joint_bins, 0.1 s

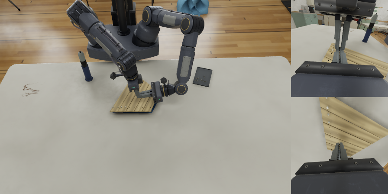R joints -24 61 13 68 -24 60 -51, 523 102 111, -1 15 -99, -100 -9 -1, 6. L joints 26 62 8 84 55 71 35, 523 108 88, 8 -99 -15, -100 -8 0, 2. Torso joints 478. Base. Camera 1290 173 1011, -63 -2 -77, 1 100 -4

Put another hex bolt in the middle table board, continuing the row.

128 128 128 128 128 128 128 0 128 128 128 128 128 128 128 39 128 128 128 128
